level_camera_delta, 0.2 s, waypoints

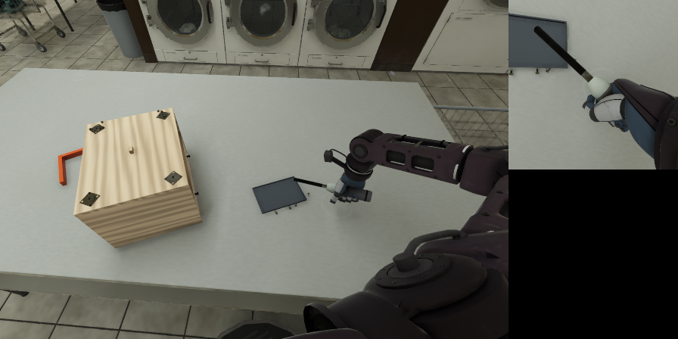R 227 584 329, -27 70 -66, 30 71 64, 0, tips 29 53 86, 16 30 59, 5 29 59, -8 25 55, -18 25 53. Base. Head -26 51. Camera 649, 0 78 62, 100 0 0

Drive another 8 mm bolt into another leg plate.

R474498471486527507500t499502499i501509487m500509491r499510490l500509486 B500500500 E501500
